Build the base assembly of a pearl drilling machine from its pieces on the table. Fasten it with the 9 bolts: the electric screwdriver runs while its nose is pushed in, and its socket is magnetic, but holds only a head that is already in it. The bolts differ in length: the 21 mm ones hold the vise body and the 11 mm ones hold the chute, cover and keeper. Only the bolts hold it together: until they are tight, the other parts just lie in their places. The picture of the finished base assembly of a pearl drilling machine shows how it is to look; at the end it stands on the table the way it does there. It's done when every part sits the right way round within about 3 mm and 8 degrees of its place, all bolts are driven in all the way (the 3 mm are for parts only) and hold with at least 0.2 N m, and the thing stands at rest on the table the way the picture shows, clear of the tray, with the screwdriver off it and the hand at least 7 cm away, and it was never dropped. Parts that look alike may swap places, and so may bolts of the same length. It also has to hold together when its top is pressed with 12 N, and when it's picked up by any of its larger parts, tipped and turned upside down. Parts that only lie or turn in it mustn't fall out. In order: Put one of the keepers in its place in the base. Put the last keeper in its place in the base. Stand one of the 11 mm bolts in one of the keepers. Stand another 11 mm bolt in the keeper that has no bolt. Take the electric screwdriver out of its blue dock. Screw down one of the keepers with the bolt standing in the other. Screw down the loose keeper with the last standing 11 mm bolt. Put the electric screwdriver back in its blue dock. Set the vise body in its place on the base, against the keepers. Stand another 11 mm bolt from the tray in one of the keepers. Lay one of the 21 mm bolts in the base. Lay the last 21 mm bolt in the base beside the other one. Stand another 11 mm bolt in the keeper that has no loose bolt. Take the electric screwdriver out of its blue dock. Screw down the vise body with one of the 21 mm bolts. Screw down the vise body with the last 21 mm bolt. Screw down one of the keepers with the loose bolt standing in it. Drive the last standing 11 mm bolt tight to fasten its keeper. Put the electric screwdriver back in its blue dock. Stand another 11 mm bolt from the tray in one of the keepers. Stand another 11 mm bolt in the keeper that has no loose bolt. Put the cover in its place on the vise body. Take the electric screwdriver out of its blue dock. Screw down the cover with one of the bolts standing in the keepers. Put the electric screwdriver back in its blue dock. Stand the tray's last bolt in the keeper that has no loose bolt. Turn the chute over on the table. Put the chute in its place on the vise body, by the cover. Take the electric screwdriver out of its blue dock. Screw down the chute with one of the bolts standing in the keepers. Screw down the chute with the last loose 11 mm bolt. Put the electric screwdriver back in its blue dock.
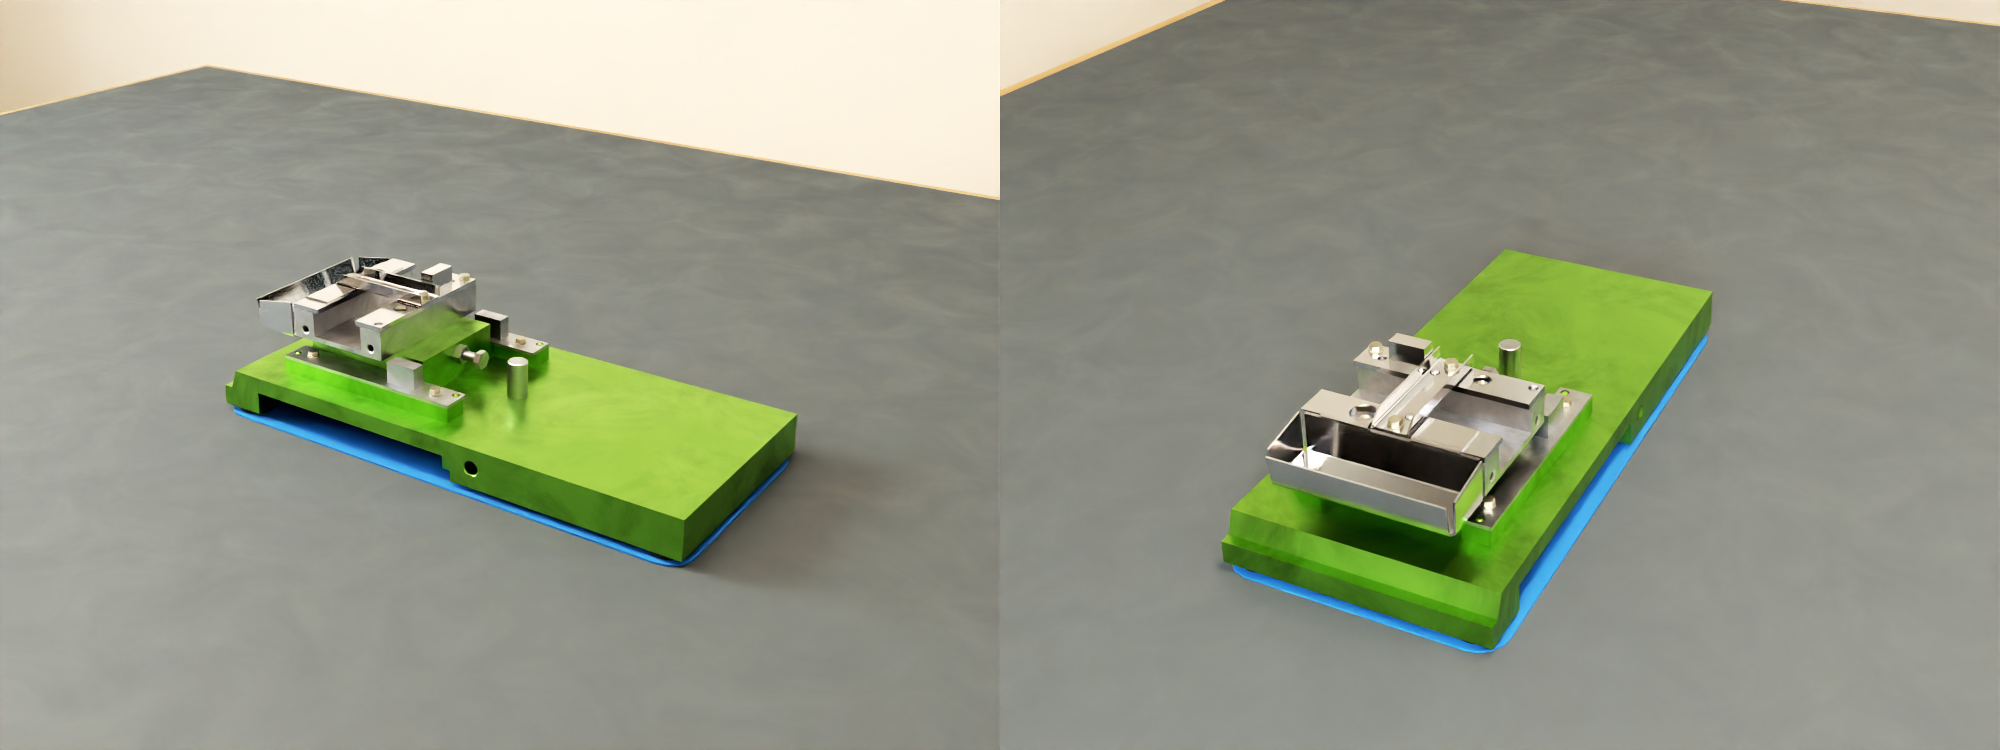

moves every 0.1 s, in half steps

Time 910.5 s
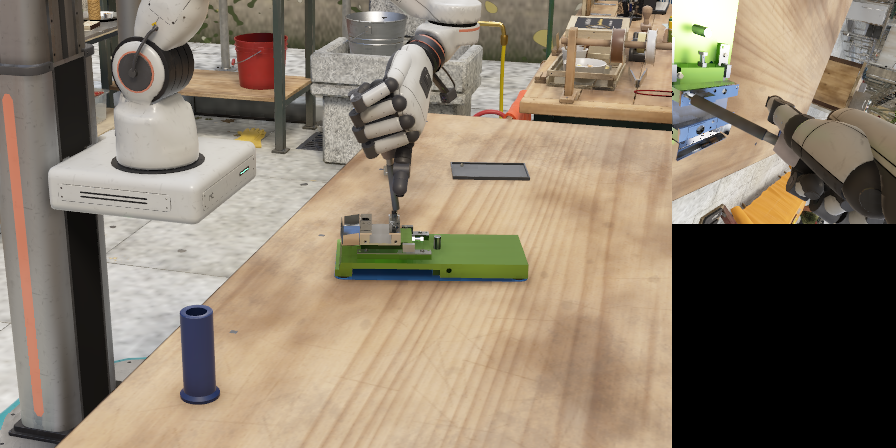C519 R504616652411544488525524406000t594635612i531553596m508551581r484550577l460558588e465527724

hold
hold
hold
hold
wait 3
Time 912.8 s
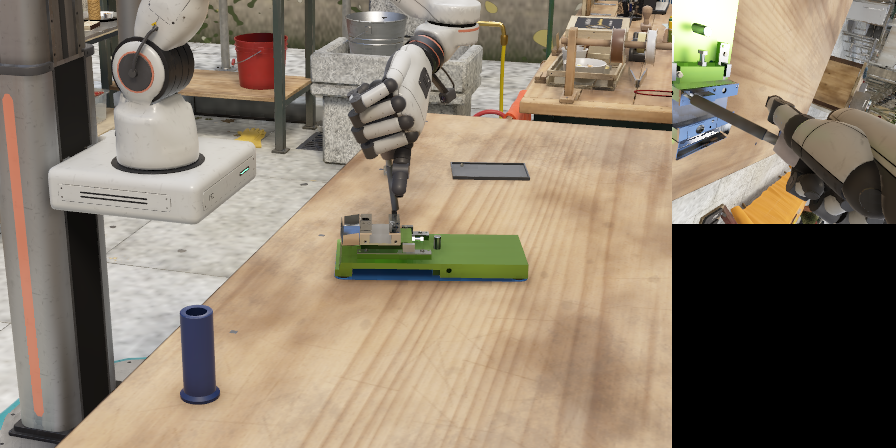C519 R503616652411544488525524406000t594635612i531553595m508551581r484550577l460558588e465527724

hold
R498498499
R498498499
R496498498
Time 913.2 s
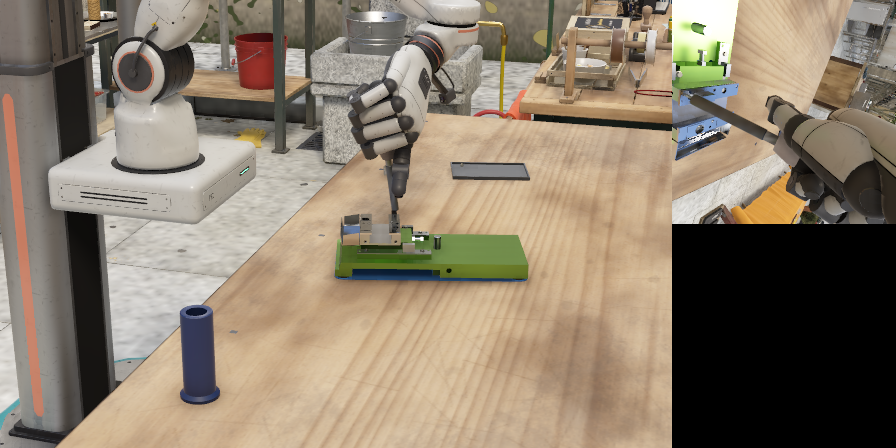C519 R503616651411544487525524406000t594635612i531552595m508551581r484550577l460558588e465527724

R496500498
hold
R498500499
R498498499498500499500
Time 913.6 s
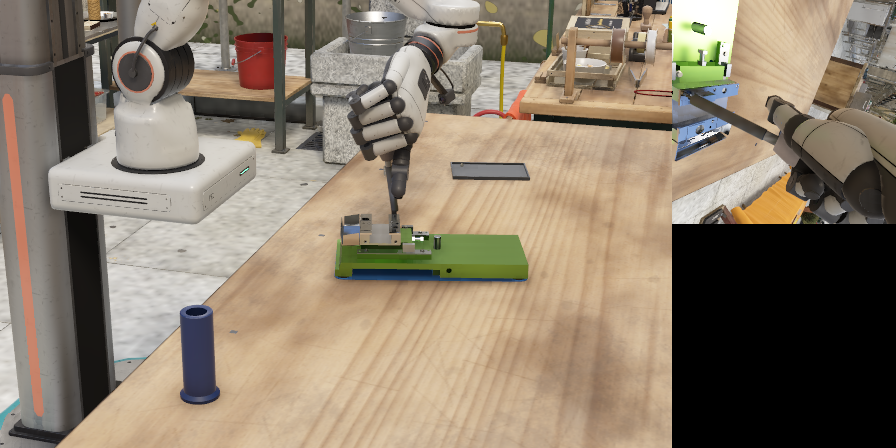C519 R503616651411544487525524406000t594635612i531552595m508551581r484550577l460558588e465527724

R501494507492500503500
R506492516486500507500
R511494520484502508500
R511496520483502510500
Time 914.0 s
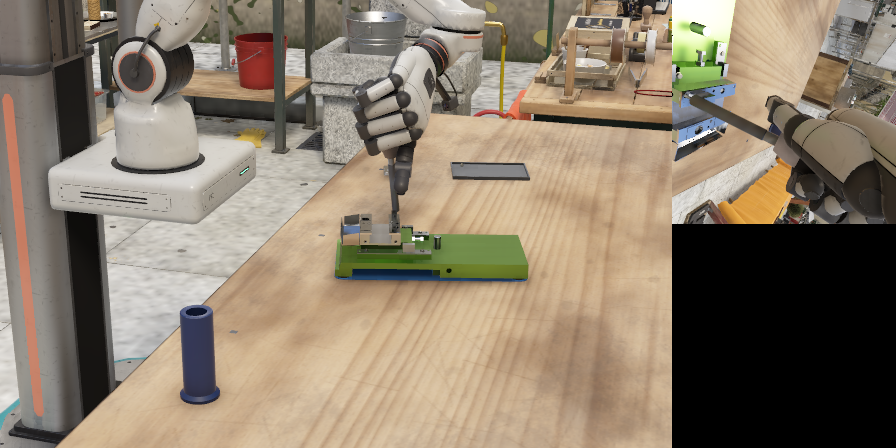C519 R505615654409539484524517404000t594635612i531552595m508551581r484550577l460558588e467528725

R511496520483500510500
R512496523483500510500
R510496522483502510500r500501497
R511498520485502511500
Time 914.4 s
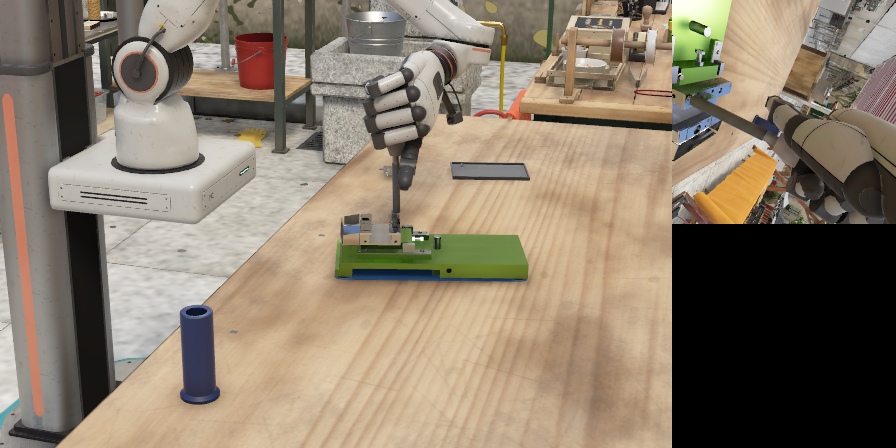C519 R507614658407530479524506403000t594635612i531552595m508551581r484550577l460558588e473531727

R507500514491502507500
hold
hold
hold
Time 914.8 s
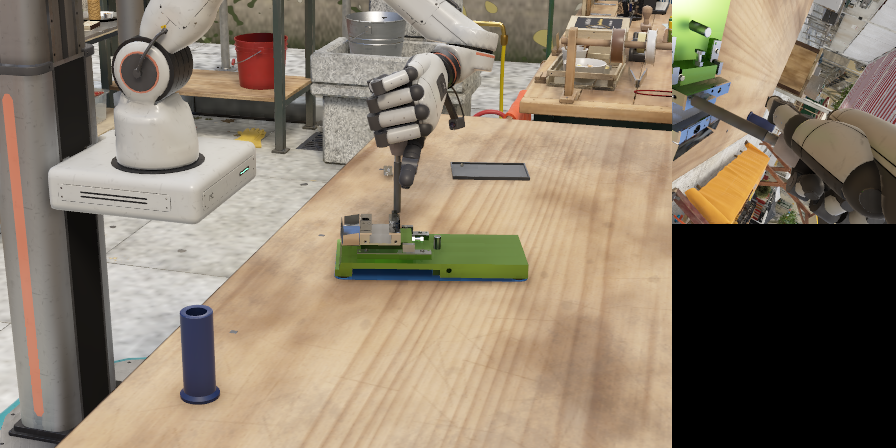C519 R508613659406528479523504403000t594635612i531552595m508551581r484550576l460558588e475533728

hold
hold
hold
hold
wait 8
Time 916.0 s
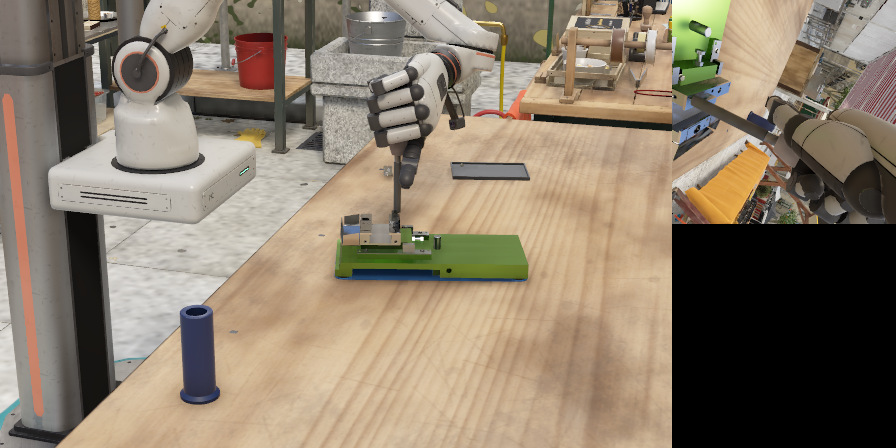C519 R508613659406528479523504403000t594635612i531552595m508551581r484550576l460558588e475533728

hold
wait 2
R497504501
hold
R498504499
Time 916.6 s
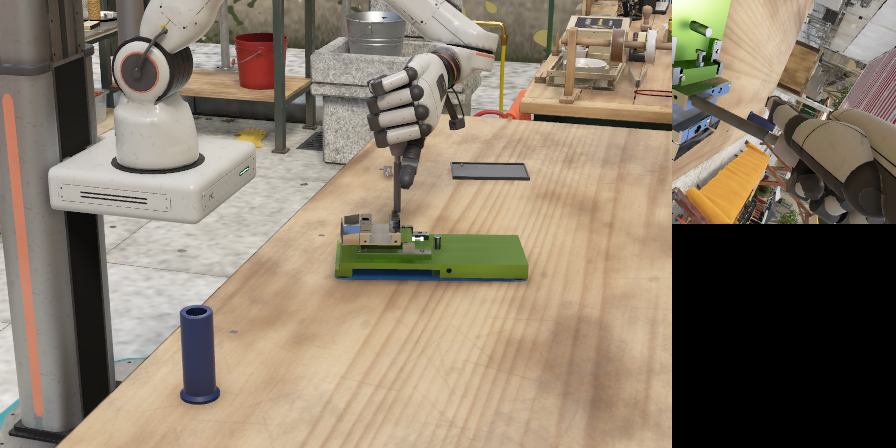C519 R508613659406528479523504403000t594635612i531552595m508551581r484550576l460558588e475533728

R498504499
hold
R499504502
hold
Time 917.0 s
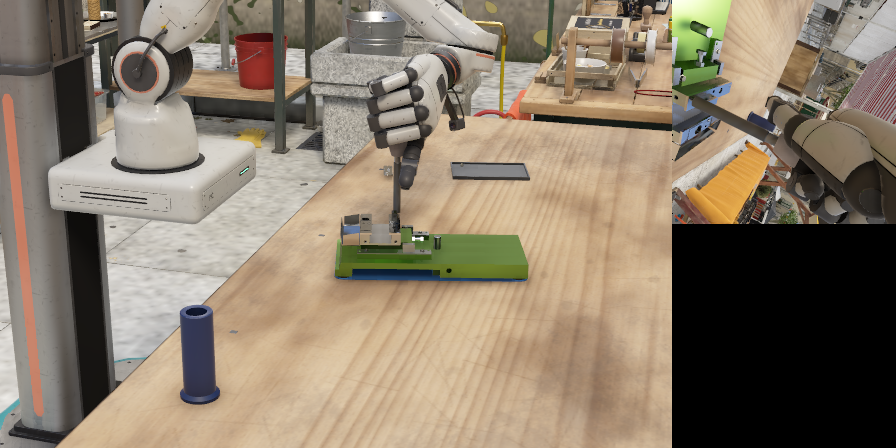C519 R508614660406528479523504403000t594635612i531552595m508551581r484550576l460558588e475533728

R498504499l500500498
R498504499
hold
R499504502
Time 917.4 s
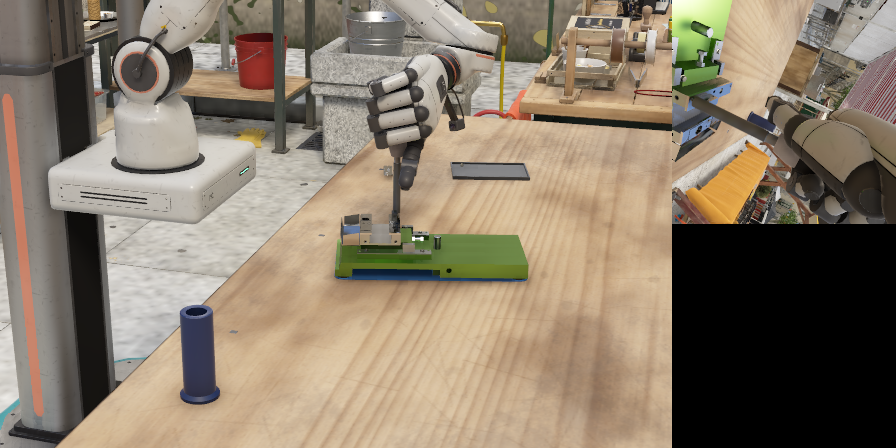C519 R508614659406528479523504403000t594635612i531552595m508551581r484550576l460557588e475533728

hold
hold
R498506499
hold
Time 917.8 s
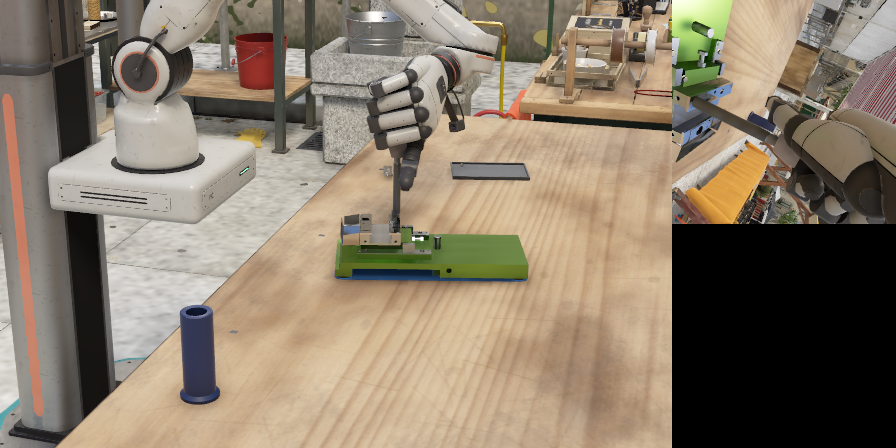C519 R508614659406528479523504403000t594635612i531552595m508550581r484550576l460557588e475533728

hold
hold
hold
hold
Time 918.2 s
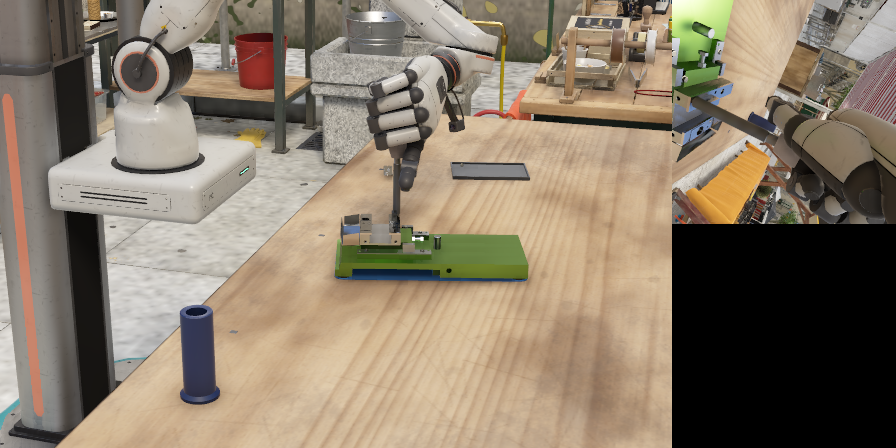C519 R508614659406528479523504403000t594635612i531552595m508550581r484550576l460557588e475533728

hold
R499504502
hold
hold
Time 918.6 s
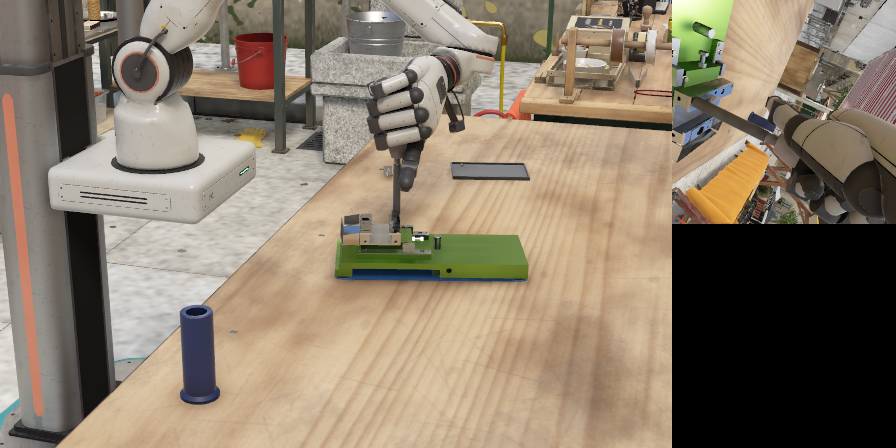C519 R508614660406528479523504403000t594635612i531552595m508550581r484550576l460557588e476533728

R498506499
hold
hold
hold
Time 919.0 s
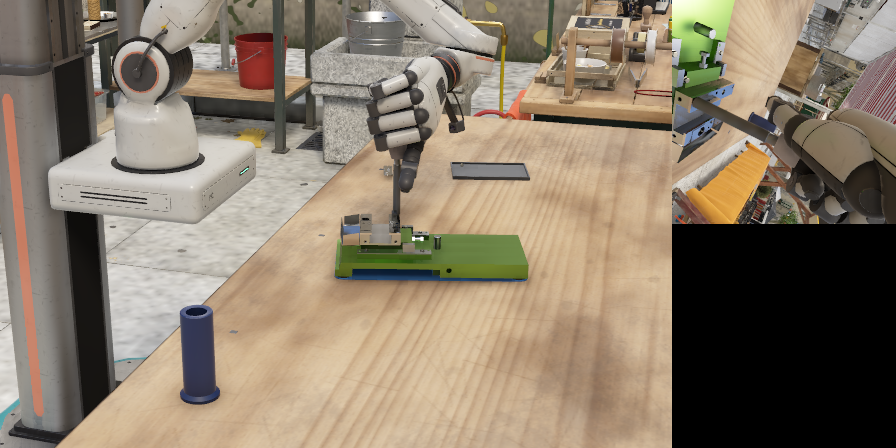C519 R508615659406528479523504403000t594635612i531552595m508550581r484550576l460557588e476533728

hold
hold
R499504502
hold
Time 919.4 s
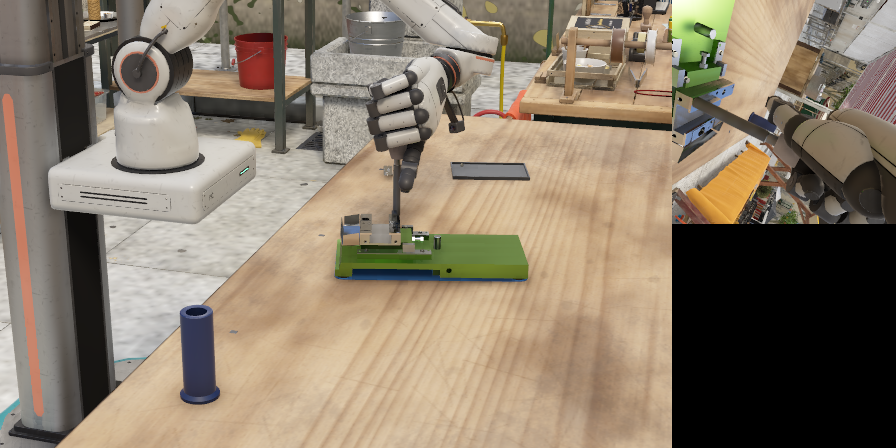C519 R508615659406528479523504403000t594635612i531552595m508550581r484550576l460557588e476533728

hold
hold
R497506501
hold
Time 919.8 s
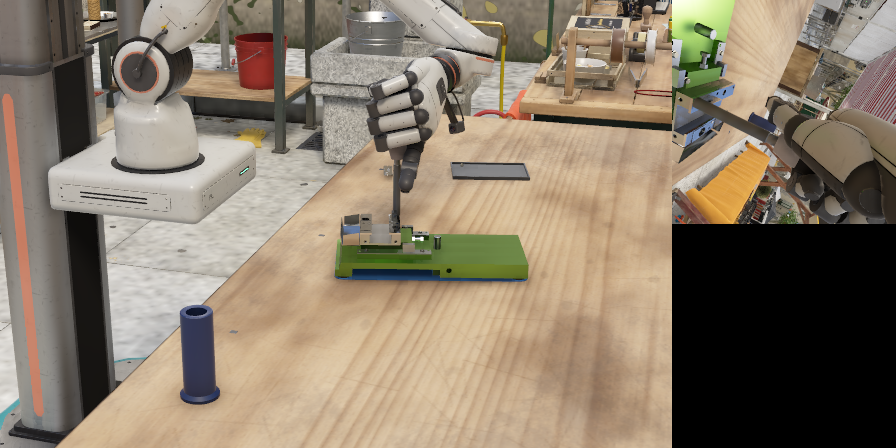C519 R508615659406528479523504403000t594635612i531552595m508550581r484550576l460557588e476533728

hold
hold
hold
hold
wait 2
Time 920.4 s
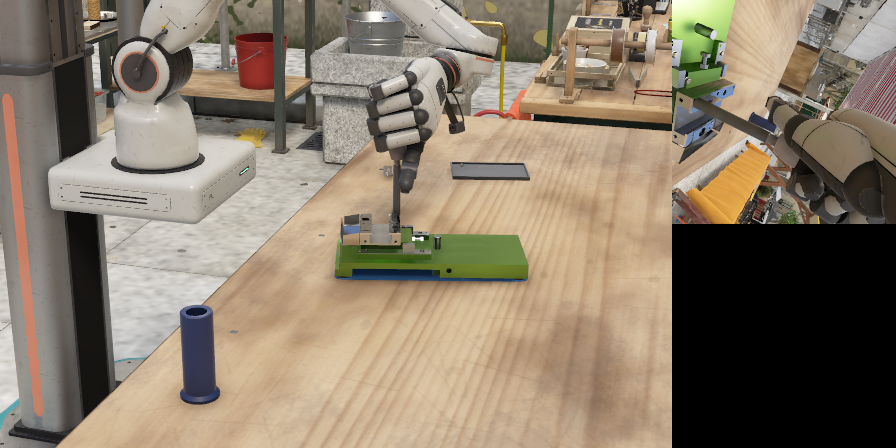C519 R508615659406528479523504403000t594635612i531552595m508550581r484550576l460557588e476533727

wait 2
R500498500
R500490500
R500482500
R498478499
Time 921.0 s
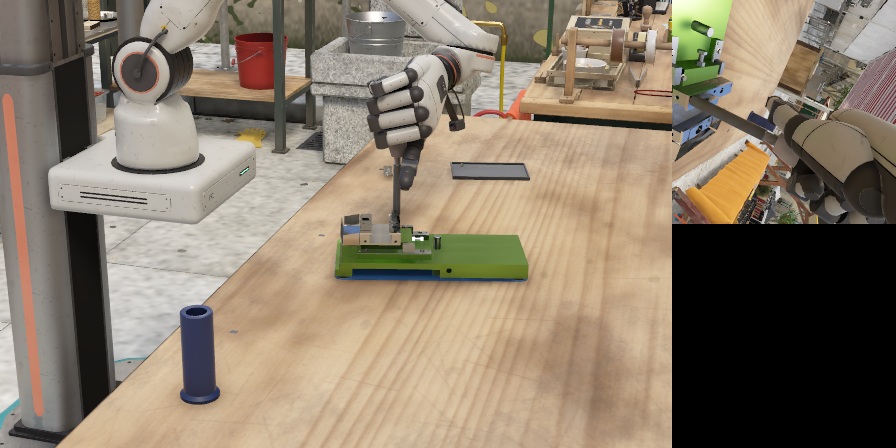C519 R508613659406527479523504403000t594635612i531552595m508550581r484550576l460557588e475533728

R497476501500500500500r499501497
R496486500
hold
Ri500501496
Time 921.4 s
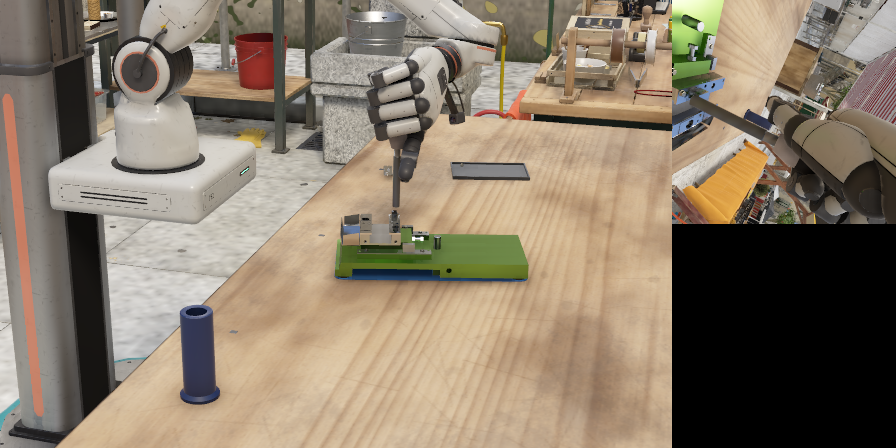C519 R508610659406526479523504403000t594635612i531552595m508550580r483550576l460557588e474532728

hold
hold
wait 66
R498486488
R500466465
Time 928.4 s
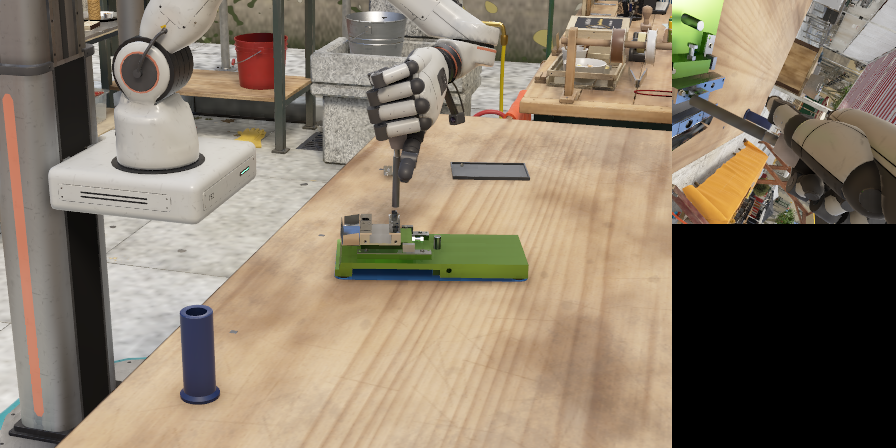C519 R508610659406526479523504403000t594635612i531552595m508550580r483550576l460557588e474532728

R497454440
R492454416
R487464401
R484474398
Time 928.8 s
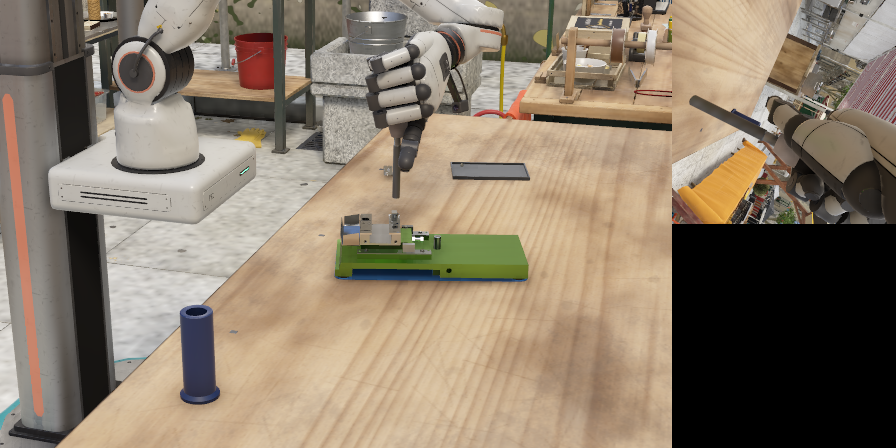C519 R507601641406526480522505403000t594635612i531552595m508550580r483550576l460557588e472532722

R479480400
R470484396
R463488398
R459490400
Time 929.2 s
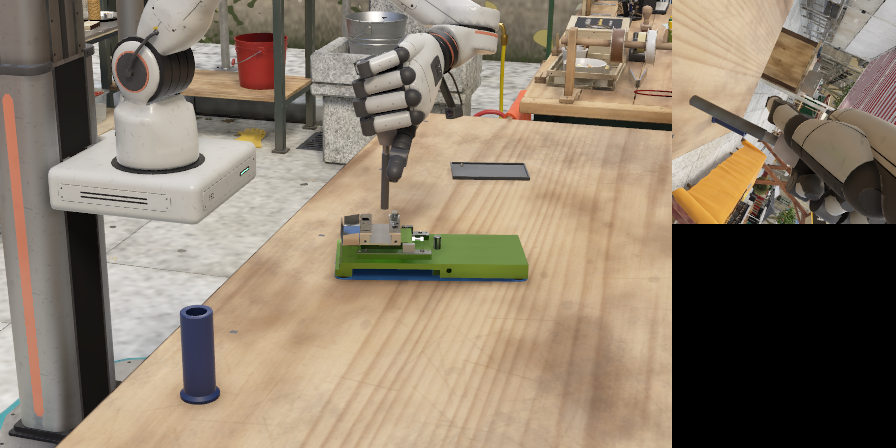C519 R501598619405526481521505402000t594635612i531552595m508550580r483550576l460557588e471534713

R461492403
R462496406
R459496407499498497500
R454494409
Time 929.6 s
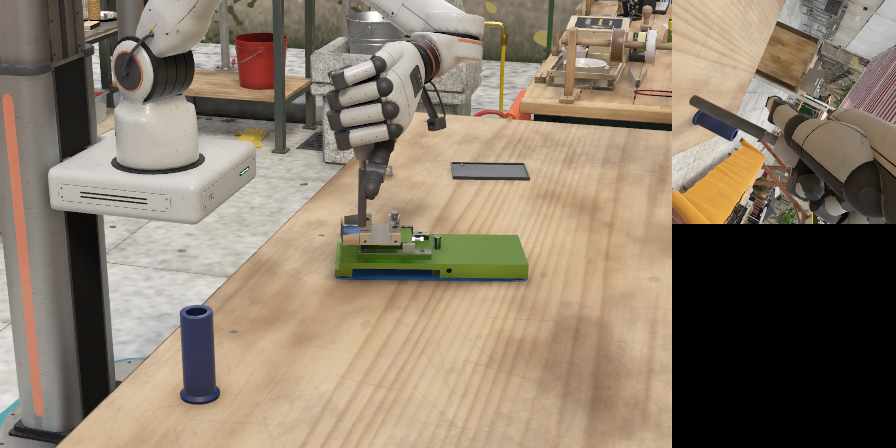C519 R492597598405526481521505402000t594635612i531552595m508550580r483550576l460557588e469537704

R450494412
R446496408
R441498408
R438498415
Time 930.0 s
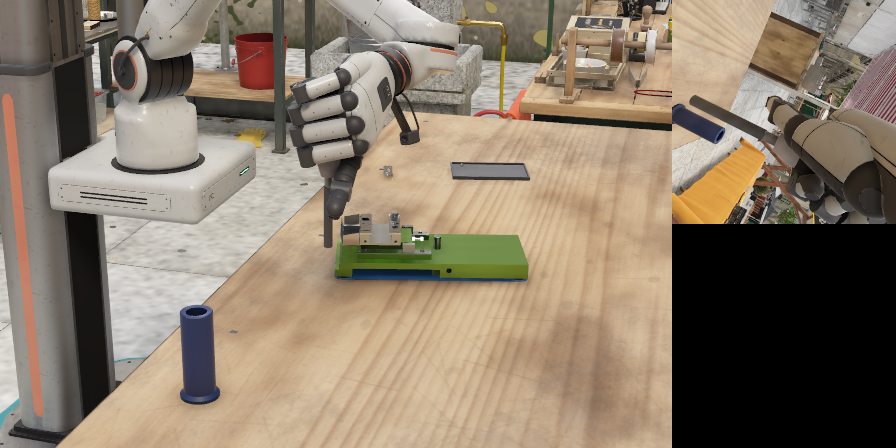C519 R480597578405526482520505402000t594635612i531552595m508550580r483550576l460557588e466541695

R438500422
R435500423499496497500
R431500426
R429500431
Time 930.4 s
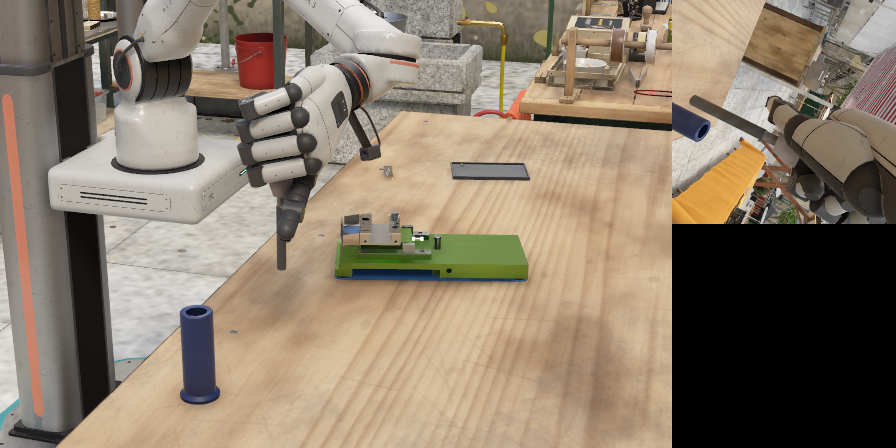C519 R466597560405527482521505402000t594635612i531552595m508550580r483550576l460557588e461545687

R429504436
R431504436
R442506447
R455508464
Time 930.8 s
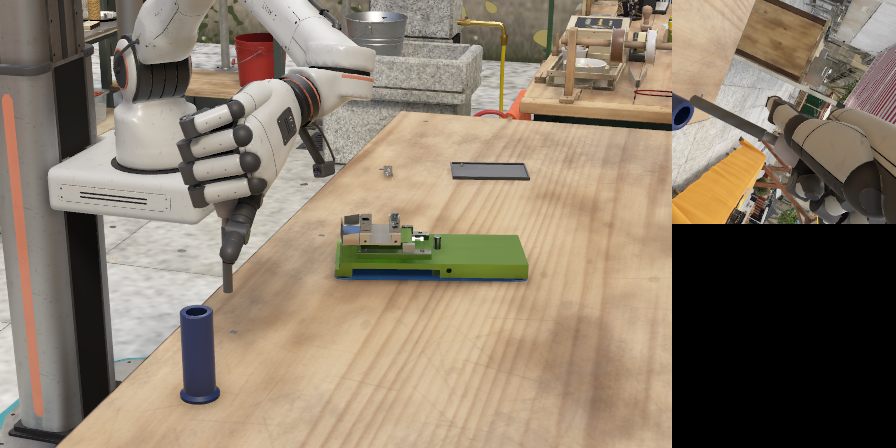C519 R451599547405527481521505402000t594635612i531552595m508550580r483550576l460557588e456549680

R474506480
R490502494
hold
hold
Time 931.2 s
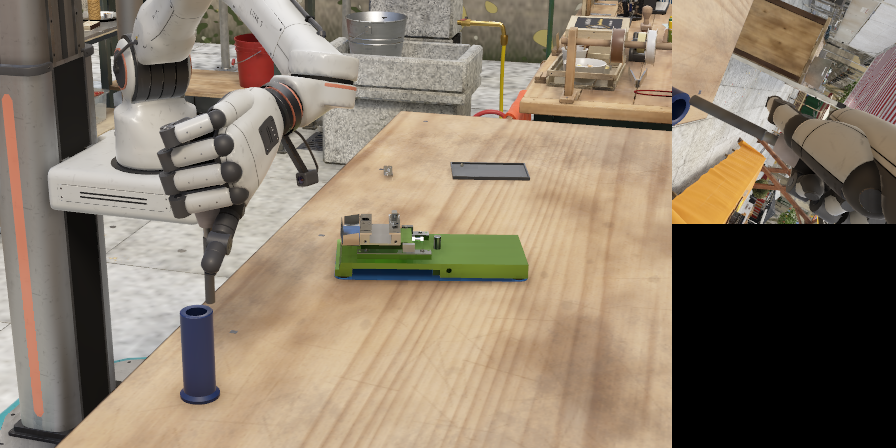C519 R447600544406527480522505402000t594635612i531552595m508550580r483550576l460557588e454549678

hold
hold
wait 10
R494496504
R486496507
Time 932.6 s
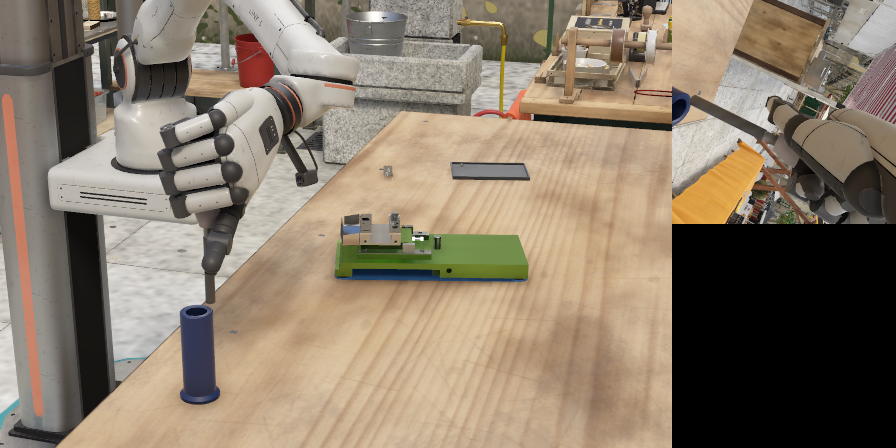C519 R447600544406527480522505403000t594635612i531552595m508550580r483550576l460557588e454549679

R482498507
R485502509
R492510508
R496516505
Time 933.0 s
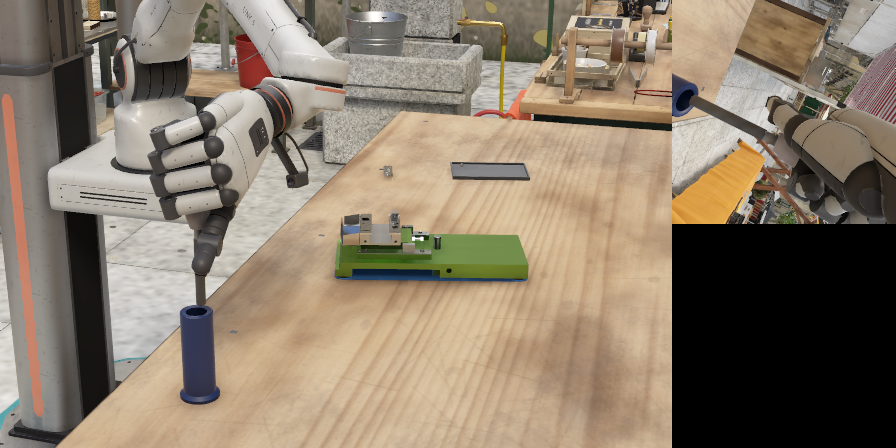C519 R444601545406527480522505403000t594635612i531552595m508550580r483550576l460557588e453547680

R497528503
R499542502
R499554502
R498556504
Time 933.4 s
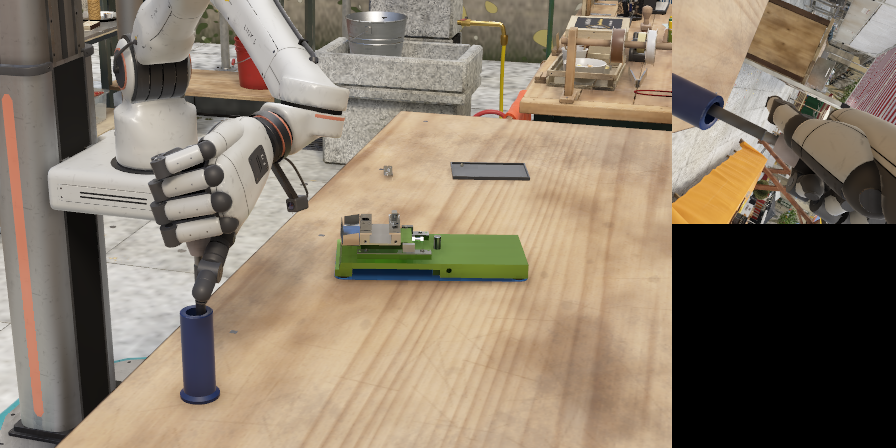C519 R444611545406527480522505403000t594635612i531552595m508550580r483550576l460557588e454550677

R498552504
R499546502
R500538500
R499526502
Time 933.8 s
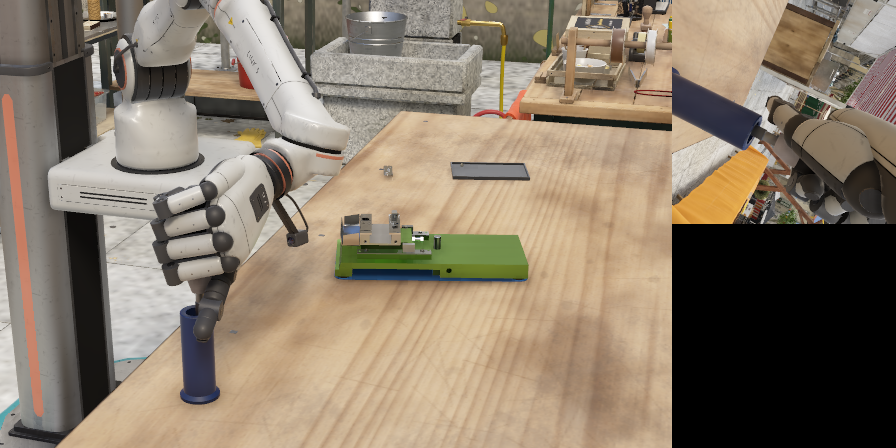C519 R444622545406526480522505403000t594635612i531552595m508550580r483550576l460557588e455554675

R500516504
hold
hold
hold
R497498501
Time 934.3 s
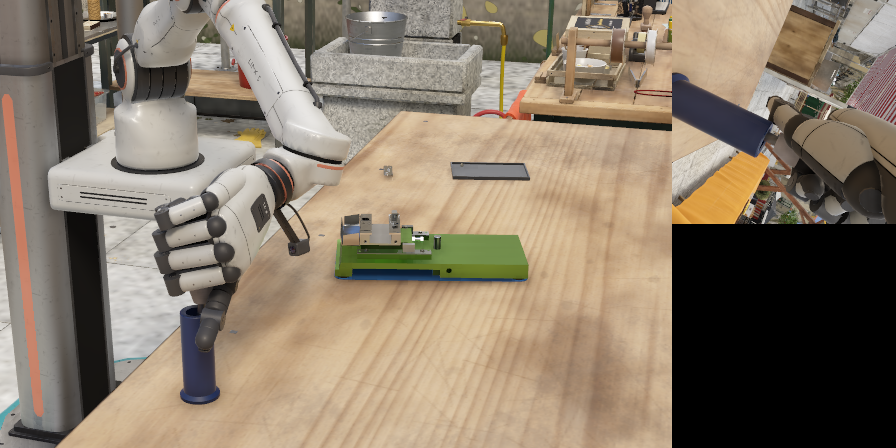C519 R444624545406527480522504402000t593635612i531552595m508550580r483550576l460557588e455555674

hold
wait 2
R498498504
R498500506
R495504507
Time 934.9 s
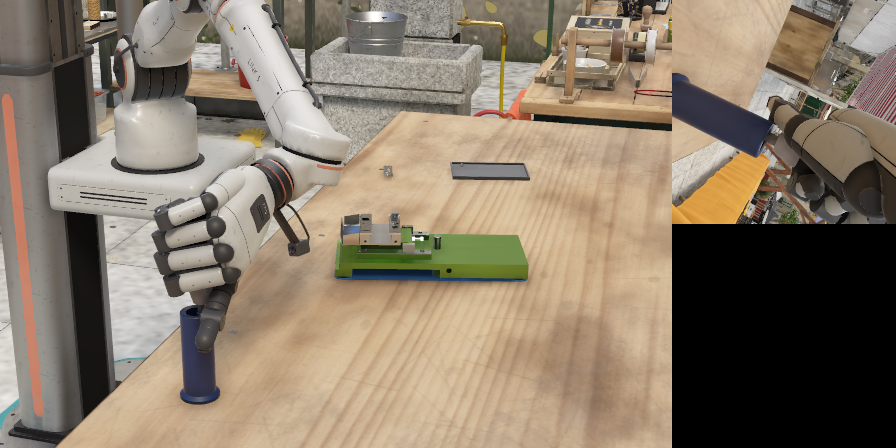C519 R444624545406527480522504402000t592636612i531552595m508550580r483550576l460557588e455555674

R498496504501500498500
hold
hold
R498496504
R498496504500498500500
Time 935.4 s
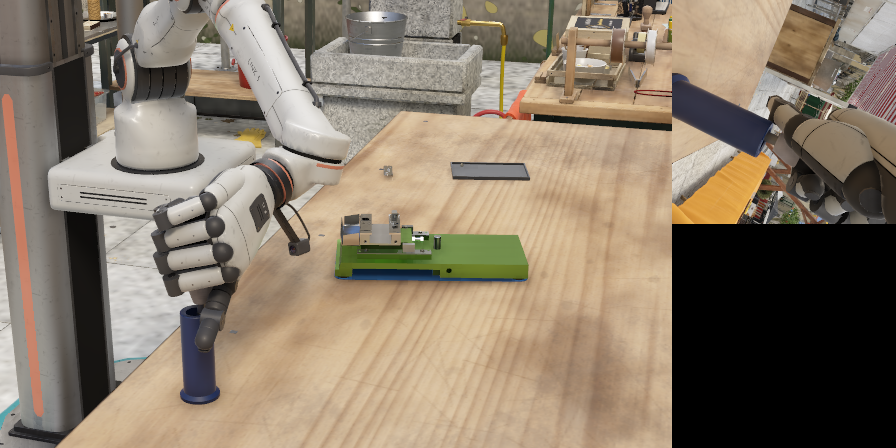C519 R444624545406528481521504402000t593636612i531552595m508550580r483550576l460557588e455555674

hold
hold
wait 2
R497498503501498503500m500501497r500501498
R496498505i500504511m500502515r500501515l500502506
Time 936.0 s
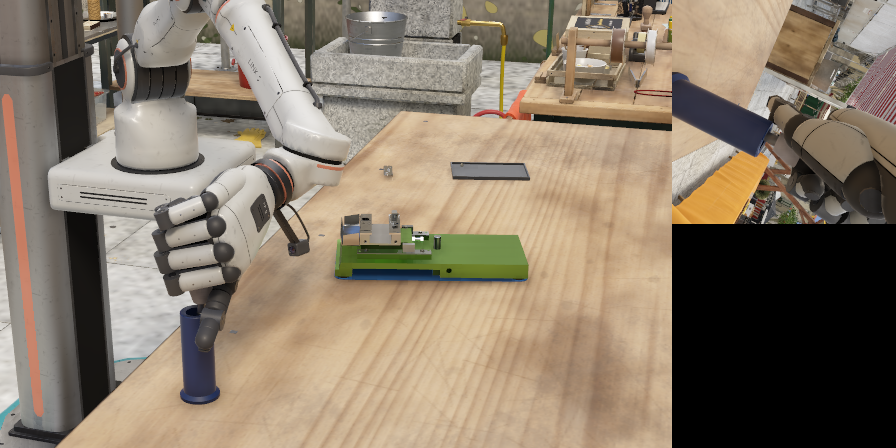C519 R444624545406527480522504402000t593636612i531552595m508550581r484549576l460557588e455555674

Ri500527539m500519551r500516548l499516527
Ri501550549m499558572r498553569l497530536
Ri502550536m498560555r498559553l496535530
R497498503500500500500i502536514m500543522r498537520
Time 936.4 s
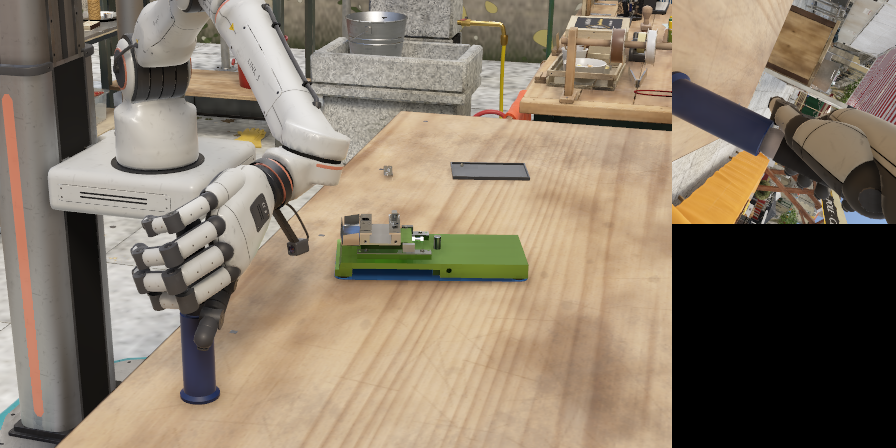C519 R444624545406527480522504403000t591636612i532603647m506606655r482602648l457590627e455555675

Rt501499502i501517504m501516505r499514504l498512505
Rm500510502r500507502
hold
hold
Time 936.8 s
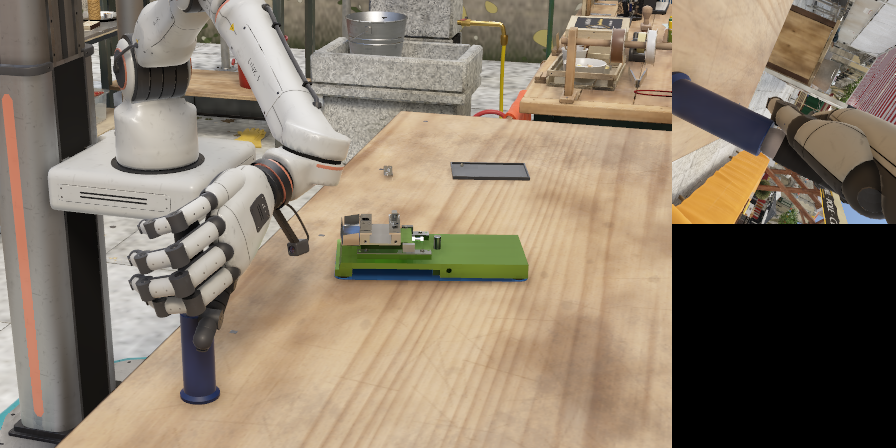C519 R444624545406527480522504402000t592636614i533614649m507619658r482611650l455597630e455555675

hold
Rt500499501
hold
Rt499499501
hold
Rt499499500
hold
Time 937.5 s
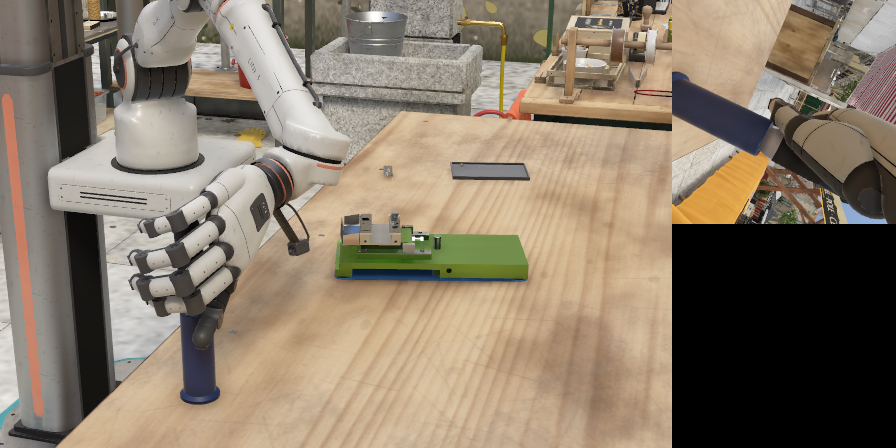C519 R444624545406527480522504402000t589636613i533614649m507619658r482611650l455597630e455555675

R504498502t501499500
R522492499t500501500
R543484496499498502500
R557478498497498503500t501500500
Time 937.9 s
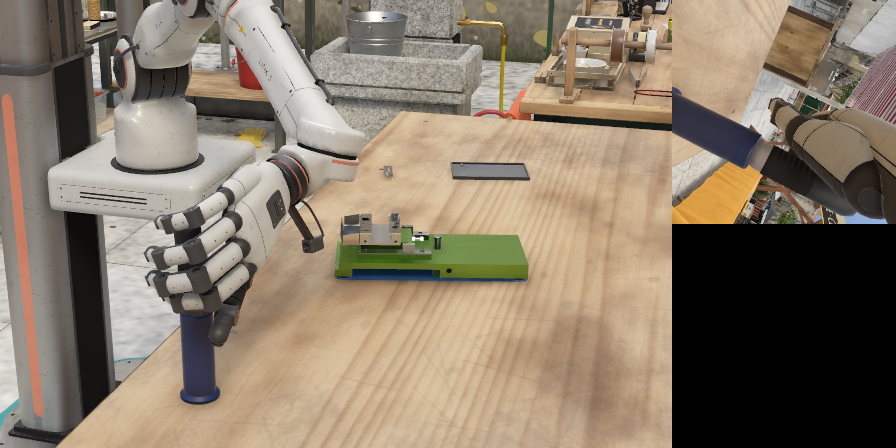C519 R450622544406526480522504402000t589637613i533614649m507619658r482611650l455597630e457557674

R563476500495498502500
R564478507495498502500
R563478511
R563480511497500501500
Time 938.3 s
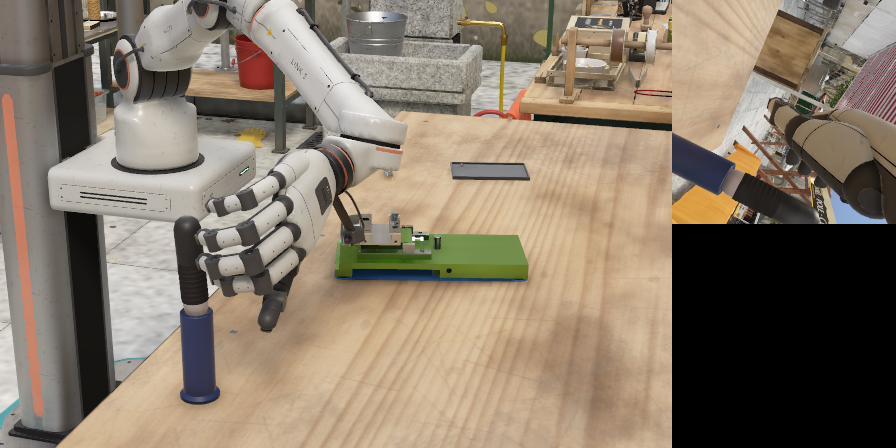C519 R465618545406525479523501403000t591636613i533614649m507620658r482611650l455597630e464561675

R563480511
R557480513
R552478515
R542480513
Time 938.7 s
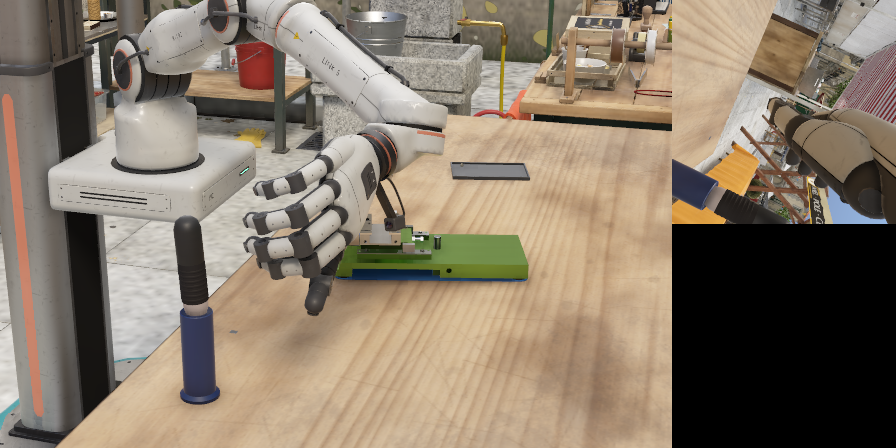C519 R477614548405525478522501403000t591636613i533614649m507620658r482611650l455597630e470567676

R531484509
R515492506
hold
hold
hold
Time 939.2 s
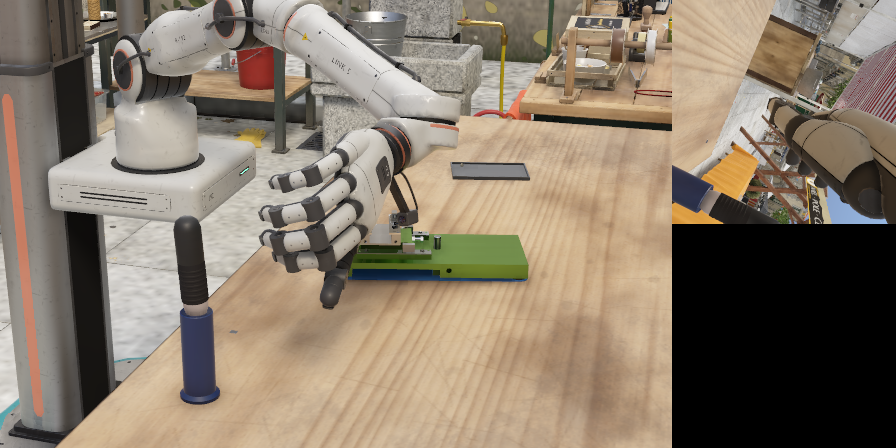C519 R480612548405524478522501403000t591636613i533614649m507620658r482611650l455597630e472569676

hold
R499496502
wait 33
R498496504
R498478504
R498454504
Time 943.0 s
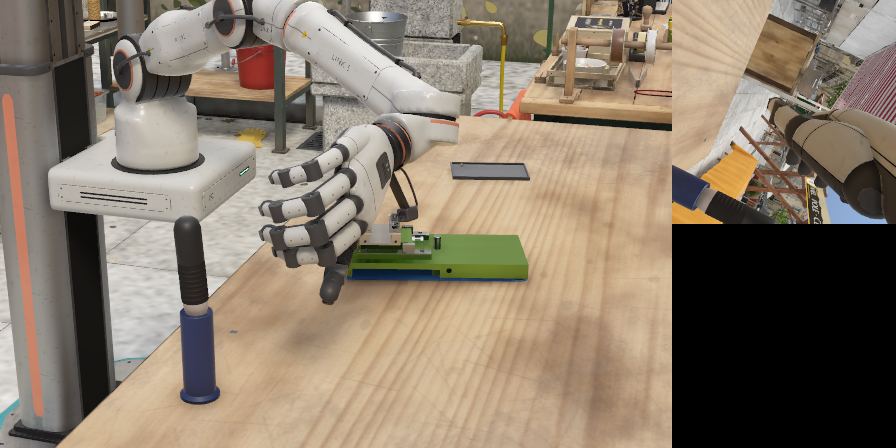C519 R480610548405524478522501403000t591635613i533614649m507620658r482611650l455597630e472569676

R500434504
R500428504500500500500
R498426504
R497432501
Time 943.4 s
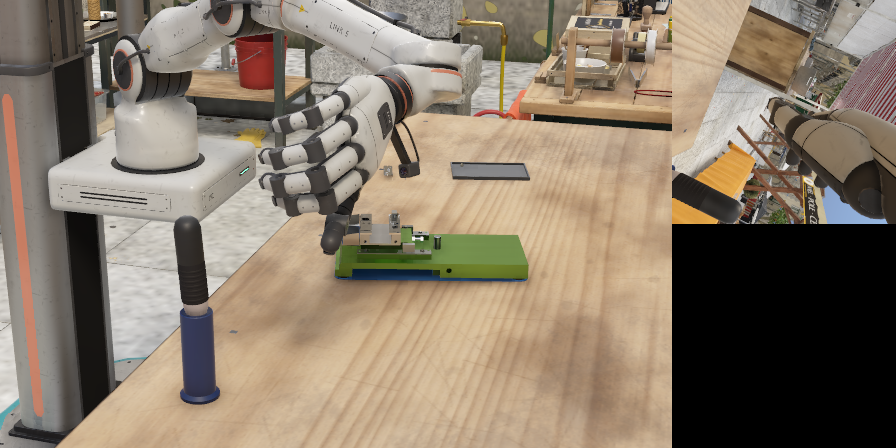C519 R480595549405524478523501403000t591635613i533614649m507620658r482611650l455597630e471565678

R497446501
R496458500
R497474501
hold
